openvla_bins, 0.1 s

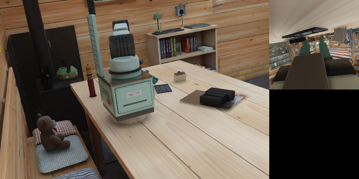R 137 -57 1882, 87 45 -20, 38 -35 86, 30. Camera 622, -11 -94 -33

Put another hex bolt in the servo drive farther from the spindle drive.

129 130 128 128 128 128 33
